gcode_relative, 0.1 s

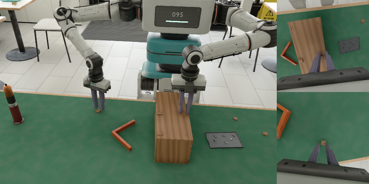R 300 -358 23, 0 0 -100, -35 -94 0, 27. L 440 51 151, 1 0 -100, -5 100 0, 20. Base. Camera 1275 -68 813, -82 -8 -57, -10 99 1

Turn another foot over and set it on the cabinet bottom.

T1 G91 G1 X0.0 Y-0.2 Z-1.9
T2 G91 G1 X0.0 Y0.0 Z0.0 A0.0 B0.0 C0.0 S10.0
